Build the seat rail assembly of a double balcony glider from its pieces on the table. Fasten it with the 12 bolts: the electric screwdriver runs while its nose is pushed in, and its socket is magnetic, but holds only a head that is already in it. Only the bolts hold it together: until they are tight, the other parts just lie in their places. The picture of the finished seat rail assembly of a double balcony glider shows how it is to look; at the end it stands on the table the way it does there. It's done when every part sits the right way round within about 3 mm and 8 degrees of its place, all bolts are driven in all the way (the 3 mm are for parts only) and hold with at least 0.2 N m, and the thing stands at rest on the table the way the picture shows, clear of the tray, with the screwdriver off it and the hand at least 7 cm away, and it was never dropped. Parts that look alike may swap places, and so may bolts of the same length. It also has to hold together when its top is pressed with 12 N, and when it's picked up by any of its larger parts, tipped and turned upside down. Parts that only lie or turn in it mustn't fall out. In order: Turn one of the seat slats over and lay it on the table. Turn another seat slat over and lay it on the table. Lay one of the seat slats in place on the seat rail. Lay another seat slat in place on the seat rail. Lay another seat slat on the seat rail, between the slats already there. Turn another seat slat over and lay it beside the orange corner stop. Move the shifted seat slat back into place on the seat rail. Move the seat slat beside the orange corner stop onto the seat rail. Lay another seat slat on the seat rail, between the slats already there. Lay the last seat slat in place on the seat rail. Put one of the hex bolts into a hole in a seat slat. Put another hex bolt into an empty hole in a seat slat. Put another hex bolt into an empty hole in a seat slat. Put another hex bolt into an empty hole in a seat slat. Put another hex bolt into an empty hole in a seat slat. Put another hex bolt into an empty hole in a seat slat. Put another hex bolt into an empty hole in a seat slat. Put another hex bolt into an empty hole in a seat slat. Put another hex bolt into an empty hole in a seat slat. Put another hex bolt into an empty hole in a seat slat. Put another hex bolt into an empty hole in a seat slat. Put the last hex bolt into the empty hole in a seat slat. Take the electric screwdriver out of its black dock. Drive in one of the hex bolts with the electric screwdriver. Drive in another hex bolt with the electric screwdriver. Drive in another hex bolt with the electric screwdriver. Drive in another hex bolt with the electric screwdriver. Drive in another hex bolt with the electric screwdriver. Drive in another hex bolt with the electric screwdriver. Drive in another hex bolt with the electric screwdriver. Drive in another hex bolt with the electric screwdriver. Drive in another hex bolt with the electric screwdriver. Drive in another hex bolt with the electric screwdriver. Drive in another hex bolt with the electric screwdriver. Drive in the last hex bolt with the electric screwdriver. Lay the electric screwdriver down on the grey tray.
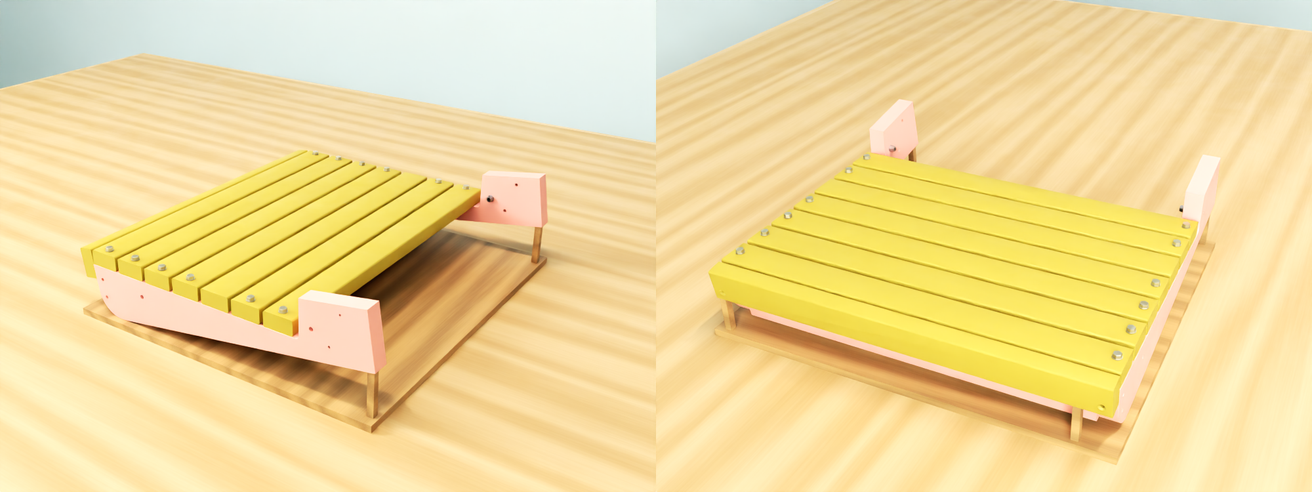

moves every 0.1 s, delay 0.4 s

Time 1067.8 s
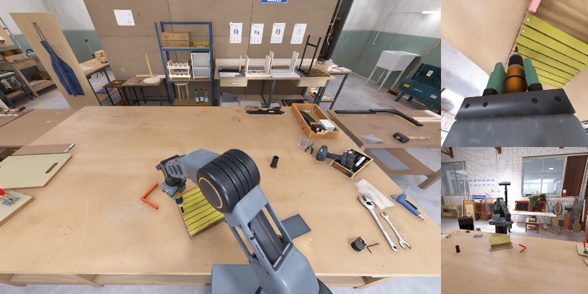C540 R452661356486599508548500588034e507565300

hold
hold
hold
hold
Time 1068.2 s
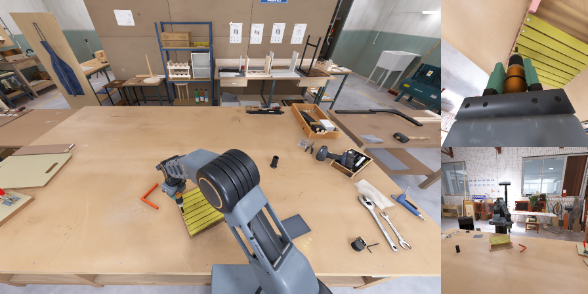C540 R452661356486599508548500588034e507565301

hold
hold
R500504499
hold
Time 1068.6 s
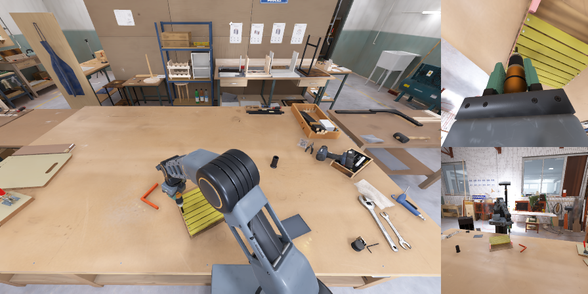C540 R452661356486599508548500588034e507565301

R500504500
hold
hold
R500504500
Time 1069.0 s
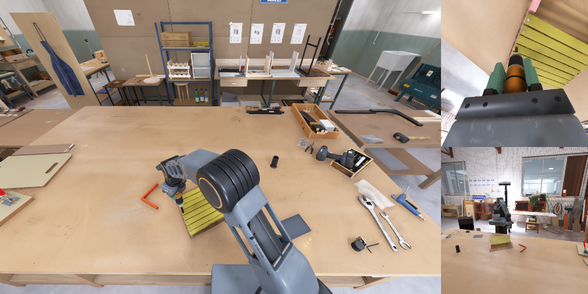C540 R452661356486599508548499588034e507565300

hold
R500504500
hold
R500505501
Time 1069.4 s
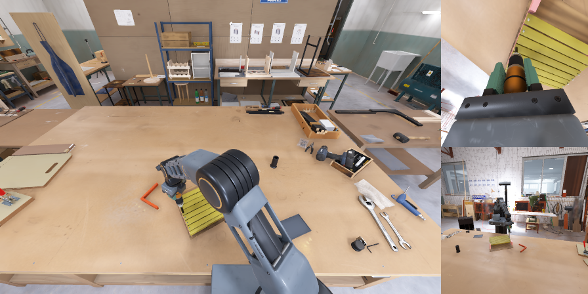C540 R452661356486599508548500588034e507565301

R500505500
hold
hold
R500505500
